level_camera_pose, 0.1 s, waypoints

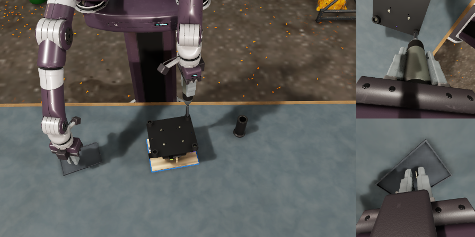R -389 1069 602, 0 100 0, -99 0 15, 12. L 28 821 730, 0 100 1, -32 -1 95, 35. Base. Camera 1101, 0 81 59, 100 1 0
R403767401500600500401500515012 L507705433500600501468499595035 B500500500

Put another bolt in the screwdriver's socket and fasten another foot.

R402767401 L507705433500600501468499595026
